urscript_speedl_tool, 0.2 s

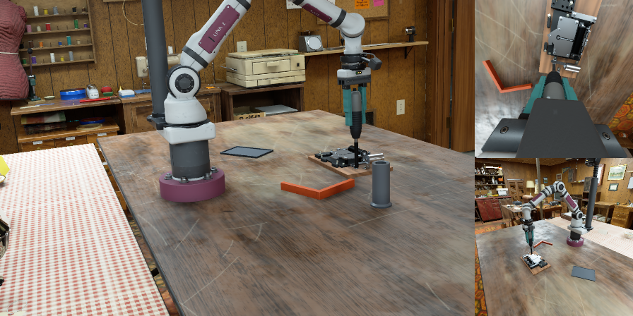R 296 303 1508, 1 100 -2, 91 0 42, 32. Camera 450, -2 25 97, 100 7 0

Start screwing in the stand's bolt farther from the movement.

speedl(in_tool([-0.003, -0.003, 0.003, 0.00, 0.00, 0.00]), a=5)
rq_move(254)
